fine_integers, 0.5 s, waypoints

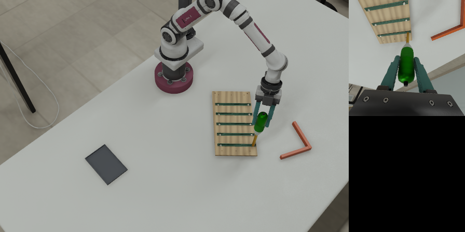R 465 -26 185, 19 -30 -94, 85 52 0, 35. Camera 769 -769 1345, -39 39 -83, 71 71 0
46457,-2596,18523,13776,24537,-2451,3539

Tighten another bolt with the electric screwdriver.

46458,-2597,18123,13783,24542,-2427,0
